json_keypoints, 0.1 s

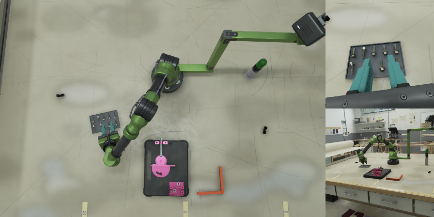R 270 -300 58, -73 -23 -64, -31 95 0, 32. Camera 417 -34 1364, -18 1 -98, 0 100 1
{"arm": {"points": [358.4, -272.0, 134.5, 278.5, -324.9, 57.7, 262.5, -275.5, 58.0]}}

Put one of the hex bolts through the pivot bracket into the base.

{"arm": {"points": [357.1, -271.8, 130.8, 277.5, -324.9, 53.8, 261.4, -275.4, 53.9]}}
